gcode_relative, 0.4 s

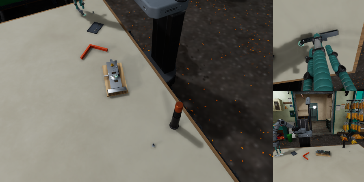R 465 -365 57, 0 0 -100, 58 -81 0, 38. Base. Camera 749 1187 1025, -25 -53 -81, -89 45 -2

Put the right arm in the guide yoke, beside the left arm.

G91 G1 X2.0 Y0.6 Z-30.5
